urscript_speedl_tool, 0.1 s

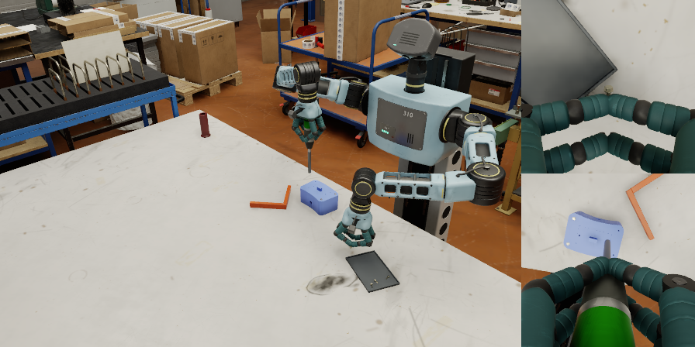R 119 667 1347, 2 100 1, -75 1 66, 0, tips 20 -5 125, 19 5 126, -19 11 129, -19 -15 130. L 224 895 1064, -11 99 0, -91 -10 40, 0, tips 19 5 108, 19 -5 108, -19 -6 109, -19 5 109. Base. Camera 929, -3 51 86, 100 6 0

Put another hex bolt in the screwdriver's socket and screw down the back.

speedl(in_tool([0.000, 0.000, 0.000, 0.00, 0.00, 0.00]), a=5) # right
rq_move(255) # right
set_thumb([0.000, 0.000, 0.000]) # right
set_index([0.000, 0.000, 0.000]) # right
set_middle([0.000, 0.000, 0.000]) # right
set_ring([0.000, 0.000, 0.000]) # right
speedl(in_tool([-0.015, 0.024, -0.010, -0.14, 0.11, 1.44]), a=5) # left
rq_move(255) # left
set_thumb([0.000, 0.000, 0.000]) # left
set_index([0.000, 0.000, 0.000]) # left
set_middle([0.000, 0.000, 0.000]) # left
set_ring([0.000, 0.000, 0.000]) # left
set_base([0.000, 0.000, 0.00])
